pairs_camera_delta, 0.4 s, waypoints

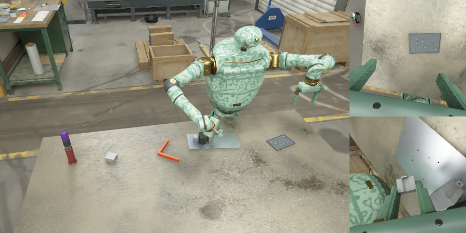R 259 86 1580, 51 24 82, -41 91 -1, 28. L 724 -82 1489, -1 80 59, -98 12 -18, 110. Base. Camera 1090, 1 -80 -59

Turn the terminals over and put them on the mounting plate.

R: position x=+24 y=+2 z=+1 rotation rx=+12.5 ry=-7.1 rz=+20.8 grip=-13 | L: position x=+0 y=+0 z=+0
